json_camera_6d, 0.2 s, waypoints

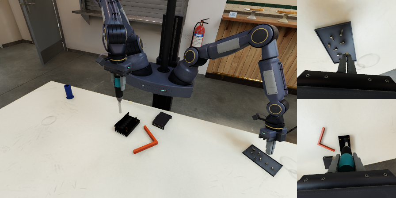R -134 -58 731, -6 82 57, -87 -33 38, 34. L 574 248 770, 5 96 28, 95 -13 28, 3. Base. Camera 1420, 6 -82 -57
{"right": {"position": [-0.134, -0.058, 0.731], "rotation": [-0.495, 0.477, -0.726, -0.867, -0.326, 0.377], "gripper": 0.034}, "left": {"position": [0.574, 0.248, 0.770], "rotation": [-0.306, -0.250, 0.919, 0.951, -0.128, 0.282], "gripper": 0.003}, "base": [0.000, 0.000, 0.000]}

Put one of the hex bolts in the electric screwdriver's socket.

{"right": {"position": [-0.134, -0.058, 0.730], "rotation": [-0.495, 0.476, -0.727, -0.867, -0.326, 0.377], "gripper": 0.024}, "left": {"position": [0.574, 0.248, 0.769], "rotation": [-0.306, -0.250, 0.919, 0.951, -0.127, 0.282], "gripper": 0.000}, "base": [0.000, 0.000, 0.000]}
